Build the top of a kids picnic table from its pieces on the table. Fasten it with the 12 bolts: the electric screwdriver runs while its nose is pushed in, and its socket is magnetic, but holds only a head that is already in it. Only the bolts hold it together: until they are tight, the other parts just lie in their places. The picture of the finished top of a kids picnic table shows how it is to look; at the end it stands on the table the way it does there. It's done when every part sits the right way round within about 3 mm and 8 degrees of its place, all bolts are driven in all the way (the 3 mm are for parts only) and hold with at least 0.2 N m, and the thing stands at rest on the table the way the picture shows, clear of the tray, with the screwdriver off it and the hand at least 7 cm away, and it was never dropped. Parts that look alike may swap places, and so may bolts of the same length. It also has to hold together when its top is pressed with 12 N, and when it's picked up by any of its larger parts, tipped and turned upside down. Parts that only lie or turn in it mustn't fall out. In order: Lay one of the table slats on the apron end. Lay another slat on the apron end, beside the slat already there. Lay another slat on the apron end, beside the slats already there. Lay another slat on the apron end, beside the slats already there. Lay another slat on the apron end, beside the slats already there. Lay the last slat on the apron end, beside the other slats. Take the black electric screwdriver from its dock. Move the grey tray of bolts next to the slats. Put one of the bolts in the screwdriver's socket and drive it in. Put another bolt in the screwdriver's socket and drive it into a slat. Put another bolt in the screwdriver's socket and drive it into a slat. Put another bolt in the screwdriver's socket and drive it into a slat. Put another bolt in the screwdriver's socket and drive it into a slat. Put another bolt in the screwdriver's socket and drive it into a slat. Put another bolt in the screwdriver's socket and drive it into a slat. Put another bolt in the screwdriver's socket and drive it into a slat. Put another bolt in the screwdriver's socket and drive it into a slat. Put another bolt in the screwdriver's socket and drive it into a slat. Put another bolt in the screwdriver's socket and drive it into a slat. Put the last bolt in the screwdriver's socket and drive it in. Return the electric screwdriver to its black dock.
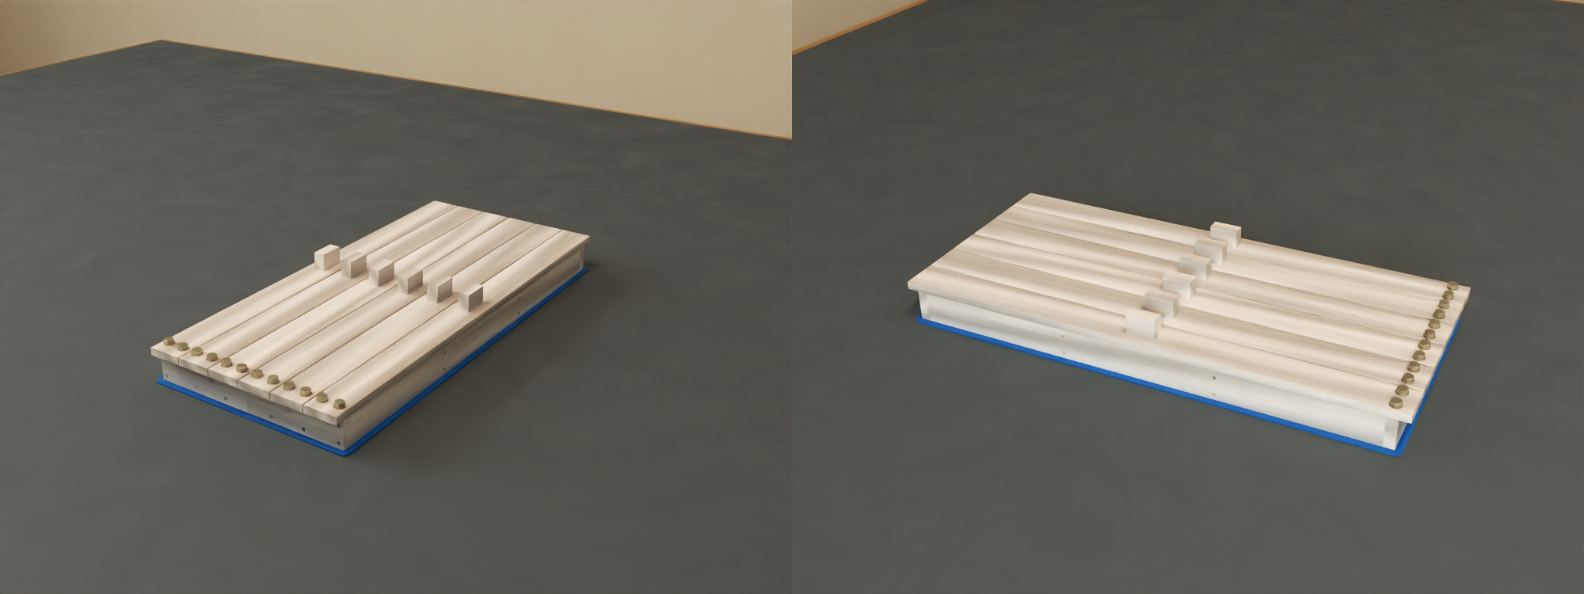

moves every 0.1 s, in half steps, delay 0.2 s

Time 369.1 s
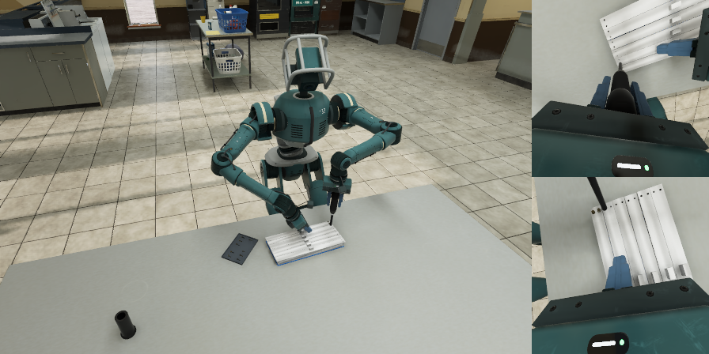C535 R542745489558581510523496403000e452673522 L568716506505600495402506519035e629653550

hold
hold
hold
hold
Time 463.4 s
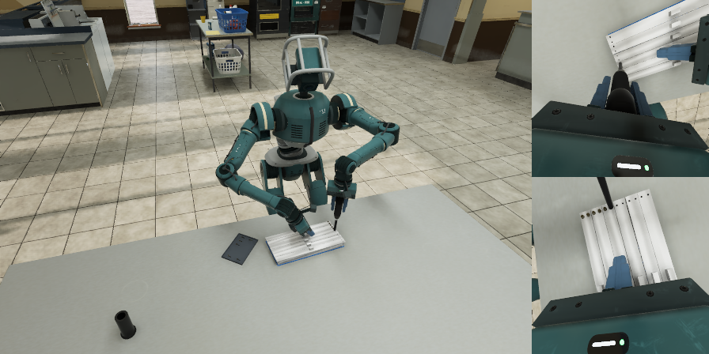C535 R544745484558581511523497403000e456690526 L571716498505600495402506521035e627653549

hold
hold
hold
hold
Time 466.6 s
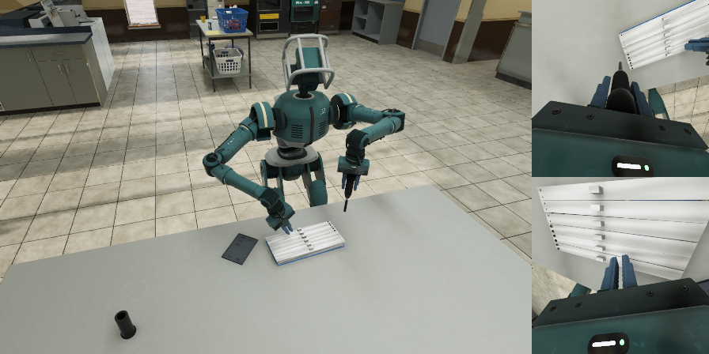C535 R513740490533594508418533453008e441678530 L578688498505600496402506521035e630640553

R436506497525590523500 L501498501
R435508496520592522500
R435506496519592521500
R435506496517592519500
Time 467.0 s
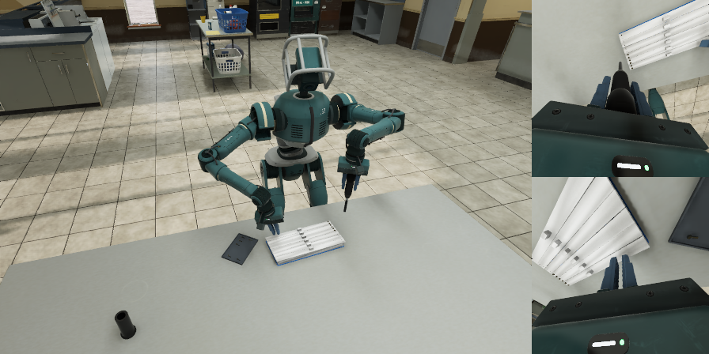C535 R502739493523597509404521519008e436676534 L578688498505600496402506521035e630640553

R435506496515594519500
R435506496512594519500e481484515
R436506497509594520500
R436504495508594518500
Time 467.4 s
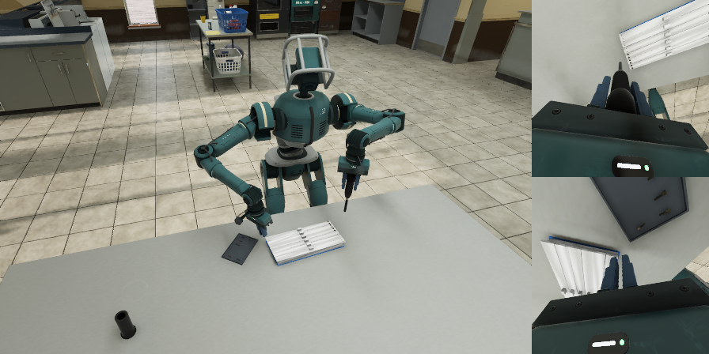C535 R492739494514599508437503577008e431673538 L578688498505600496402506521035e630640553

R438504496505592515500
R443504496500584514500
R455502498500566511500
R470502499500544508500
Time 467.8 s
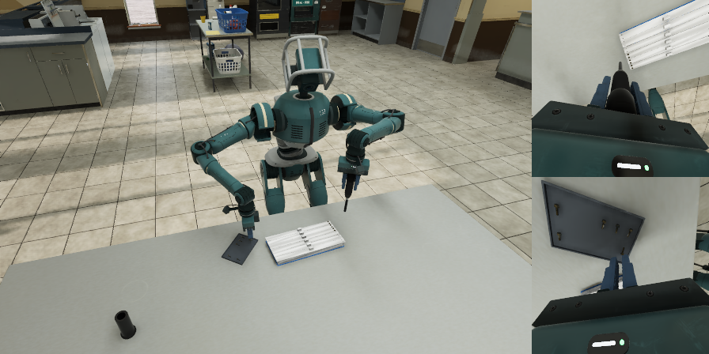C535 R484740492507600506500494600008e427671541 L578688498505600496402506521035e630640553

R482502499500526506500
hold
R497500500
hold
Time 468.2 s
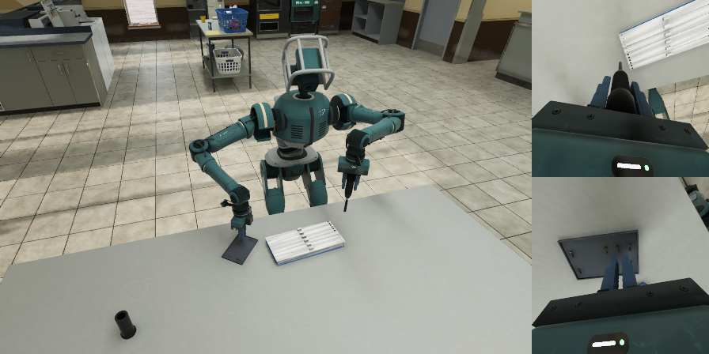C535 R478741489502600505536495593008e426670543 L578688498505600496402506521035e630640553

hold
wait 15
R500506500500502500500
R500514500
R500522500500504500500
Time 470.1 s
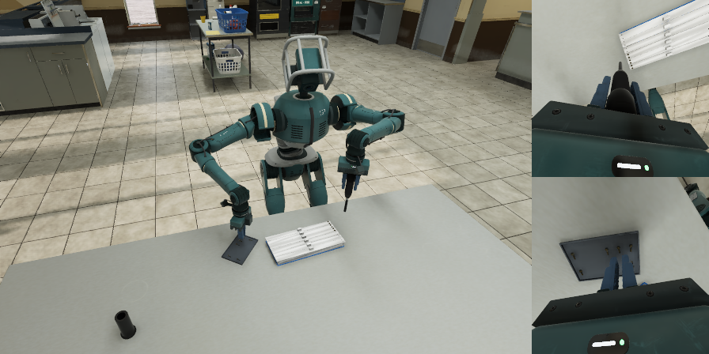C535 R478741489502600504537495593008e426670543 L578688498505600496402506521035e630640553

R497528500500504500500
R497528500
R500524500500502500500
R500516500
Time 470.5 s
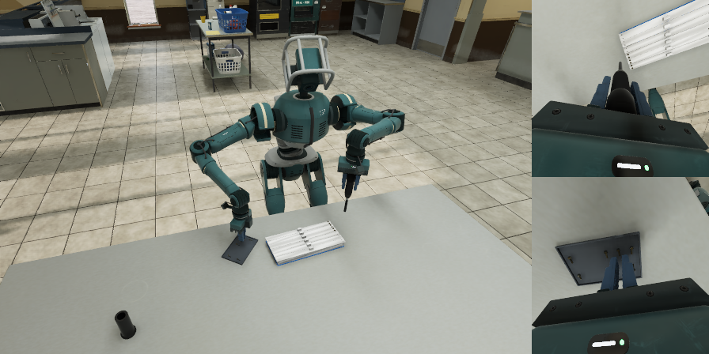C535 R478745489502600504539495592008e426672543 L578688498505600496402506521035e630640553

R500510500
hold
hold
R500504500500500500492
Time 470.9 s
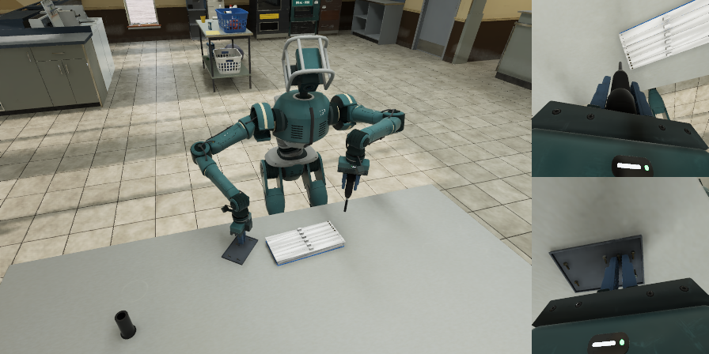C535 R478749489502600504540495592008e427673542 L578688498505600496402506521035e630640553

hold
hold
hold
hold
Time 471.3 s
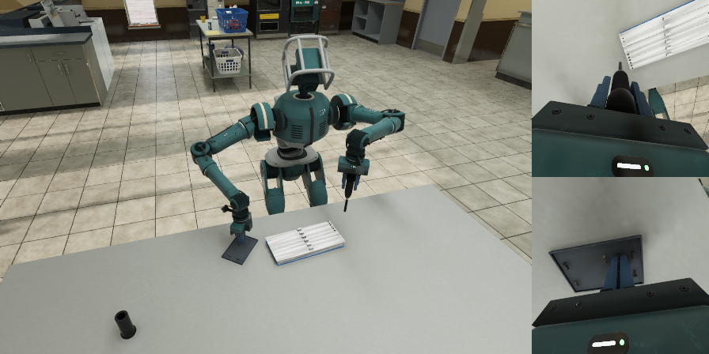C535 R478749489502600504540495592002e427673542 L578688498505600496402506521035e630640553

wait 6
R500502500
R500498500
R500492500
R500482500
R503474500500496497500 L500498500
R513470501500484494500
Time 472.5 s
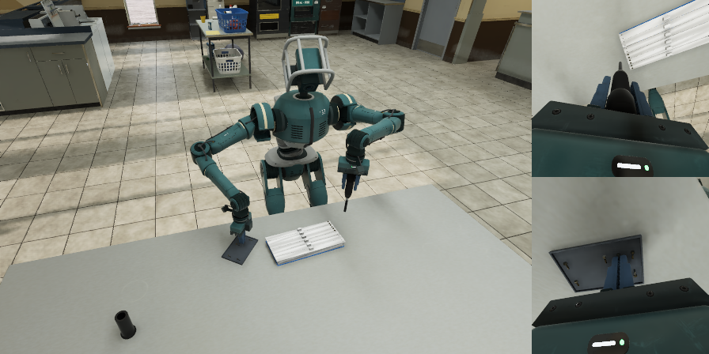C535 R478748489502600505540495592002e427673542 L578688498505600496402506521035e630640553

R526472502501470490500
R544478503501450482500
R560484504501432473500e507496490
R568490507498422468500
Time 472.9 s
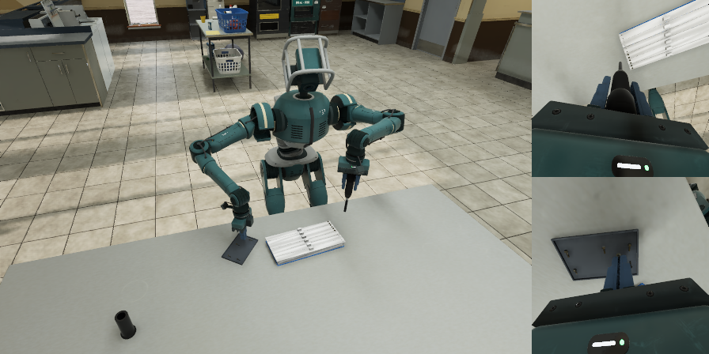C535 R480742490505600505529494596002e426671543 L578688498505600496402506521035e630640553

R572490505492418465500
R574492507486416462500
R574490507482418461500
R572490508476418461500
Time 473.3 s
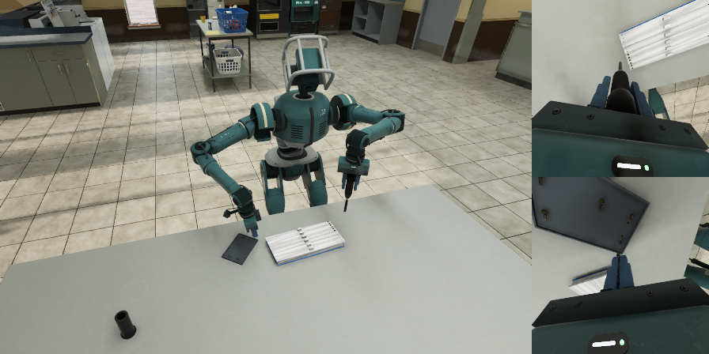C535 R491739494523597511474495596002e428672541 L578688498505600496402506521035e630640553

R571490507472420460500
R571488507468424458500
R572486505465426456500
R572486505459430456500
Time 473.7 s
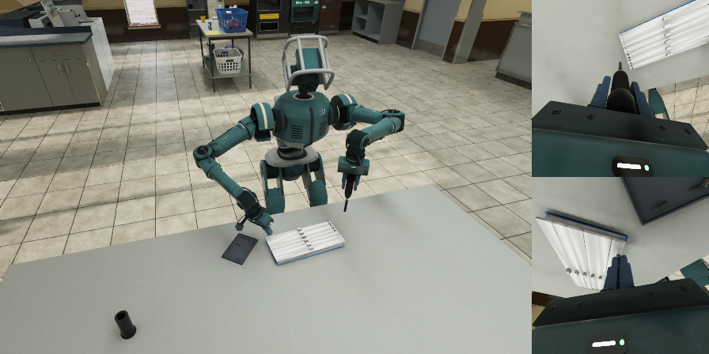C535 R501738495542590516426523564002e431676538 L578688498505600496402506521035e630640553

R574488507455432455500
R572488505451436453500
R571488507449438452500
R571486507445444451500
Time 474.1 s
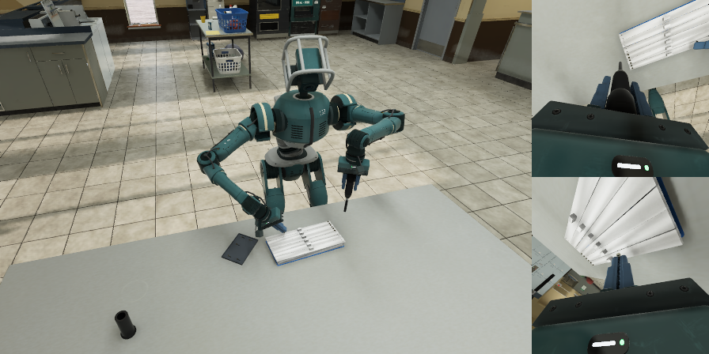C535 R514738495560578519420559510002e435682536 L578688498505600496402506521035e630640553

R571486507441448449500
R569486505438452449500
R569486505435456449500
R569484505434460448500
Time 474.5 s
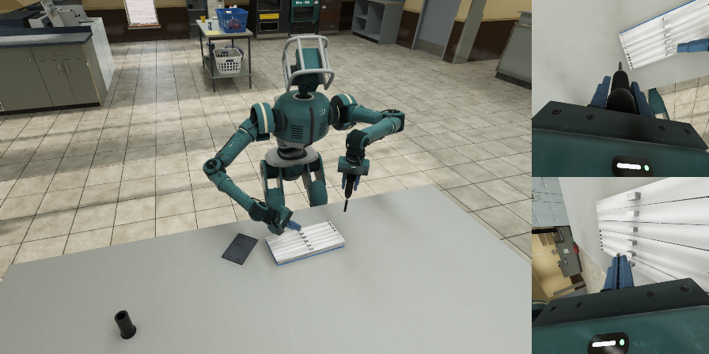C535 R529738492577561520453575454002e442691535 L578688498505600496402506521035e630640553

R568484507432466447500 L497498500
R568484507429470447500 L490500499
R568486507432476449500 L482500499
R565488507442482456500 L474502498
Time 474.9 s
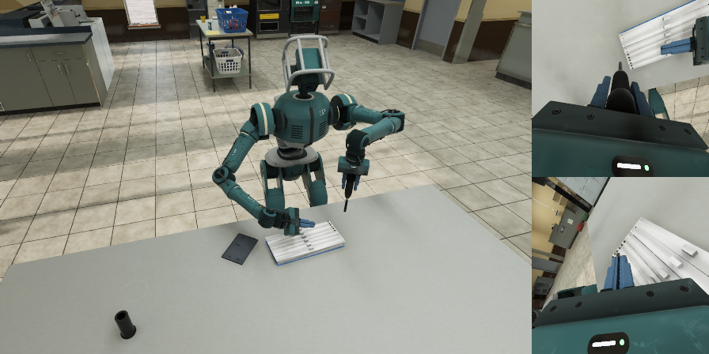C535 R546736490590539521498552415002e451702536 L578688498505600496402506521035e630640553

R563490510455488466500 L469502498
R554492510471494481500 L469504498
R543496510484498491500 L473502499
R529496508 L482500499
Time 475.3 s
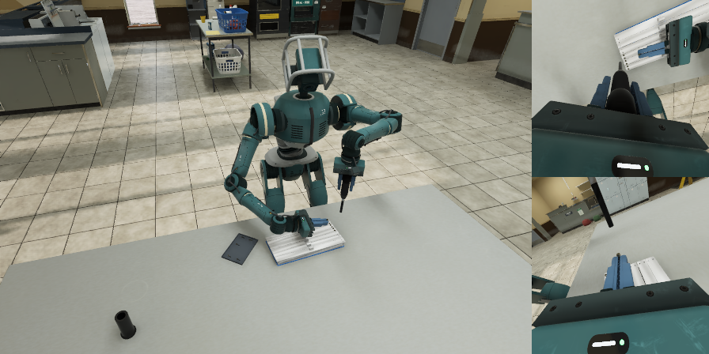C535 R563732488596518523522509403002e464711537 L573689497505600496402506521035e626640551

R517500505 L487500499
hold
hold
hold
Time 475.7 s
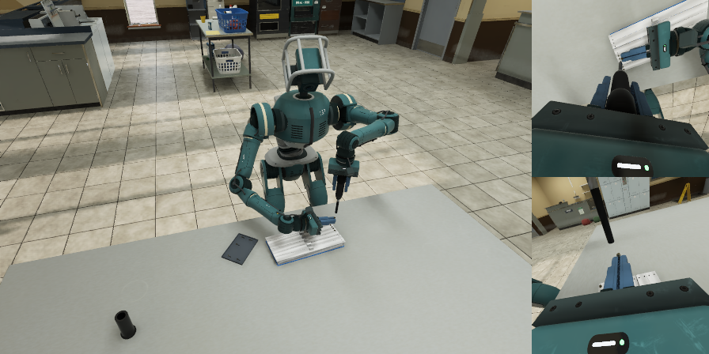C535 R570731490596515523523501403002e468712537 L569689497505600496402506521035e623640550

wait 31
L500500497
L500506494
L500512494
L498516493
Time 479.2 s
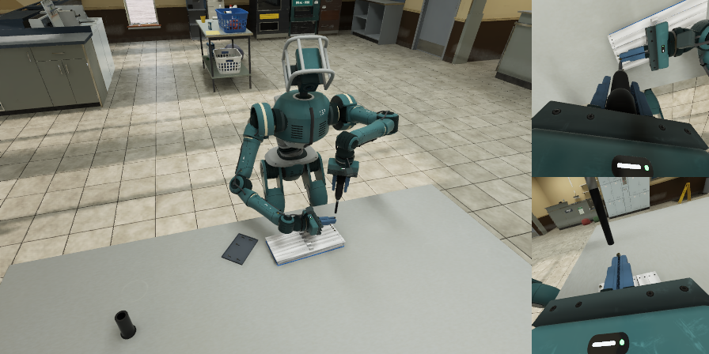C535 R570731490596515523523502403002e468712537 L569689497505600496402506521035e623641549

L498516493
R500498500 L500514497
L500512500
L500512503
